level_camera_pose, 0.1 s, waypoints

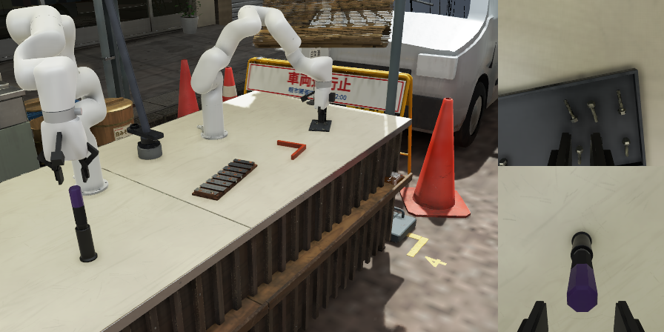R -471 500 1097, 0 100 0, -99 0 -14, 54. L 327 716 2145, 0 100 0, 43 0 90, 15. Camera 757, -1 41 91, 100 3 0
R382625524500600500401500486054 L582679786500600500543500590015

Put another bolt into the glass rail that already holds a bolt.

R382625524500600500401500485054 L581682786499600500544500590015
